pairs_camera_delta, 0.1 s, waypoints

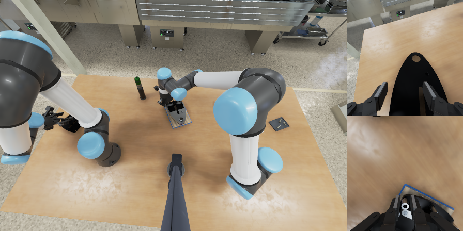R -56 -89 957, -2 48 88, 67 -64 37, 21. L -714 6 881, 21 -27 94, 91 41 -8, 68. Camera 846, 0 -48 -88

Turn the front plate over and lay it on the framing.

R: rotation rx=+0.5 ry=+0.7 rz=-0.2 | L: position x=+0 y=+7 z=+14
